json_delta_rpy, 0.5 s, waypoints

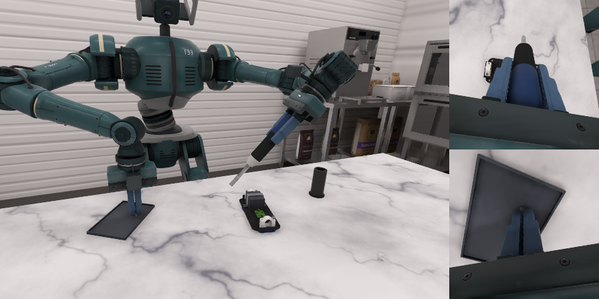R 435 -175 15, 0 0 -100, 0 100 0, 2. L 558 147 219, -22 -59 -78, -95 31 3, 31. Base. Camera 1051 -213 373, -86 40 -31, 41 91 4

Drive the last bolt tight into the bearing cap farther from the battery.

{"right": {"position": {"x": 0.0, "y": 1.2, "z": 6.6}, "rotation": {"roll": 0.0, "pitch": 0.0, "yaw": -0.2}, "grip": 0.00}, "left": {"position": {"x": 0.2, "y": 0.3, "z": 1.0}, "rotation": {"roll": -0.2, "pitch": 0.1, "yaw": 0.0}, "grip": 0.01}, "base": {"forward": 0.0, "left": 0.2, "turn_left": 0.0}}
